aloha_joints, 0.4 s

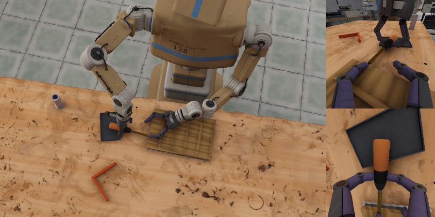R joints 110 29 -123 95 -62 4 -18, 459 -273 20, 14 -3 -99, -98 12 -14, 23, tips 0 -20 130, 0 19 130. L joints 25 -6 -37 85 -33 -29 105, 437 -154 34, 41 -84 -35, -90 -44 -1, 59, tips 0 38 146, 0 -38 147. Torso joints 390. Base. Camera 995 -35 1742, -37 -4 -93, -16 99 2
[0.428, -0.106, -0.645, 1.478, -0.573, -0.515, 1.833, 0.47, 0.000, 0.038, 0.146, 0.000, -0.038, 0.147, 1.922, 0.513, -2.153, 1.664, -1.082, 0.071, -0.318, 0.18, 0.000, -0.020, 0.130, 0.000, 0.019, 0.130, 0.390, 0.000, 0.000, 0.000]

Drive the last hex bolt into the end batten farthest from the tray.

[0.430, -0.107, -0.642, 1.467, -0.579, -0.514, 1.840, 0.49, 0.000, 0.038, 0.146, 0.000, -0.040, 0.147, 1.922, 0.509, -2.150, 1.664, -1.084, 0.072, -0.313, 0.07, 0.000, -0.008, 0.123, 0.000, -0.001, 0.117, 0.390, 0.000, 0.000, 0.000]
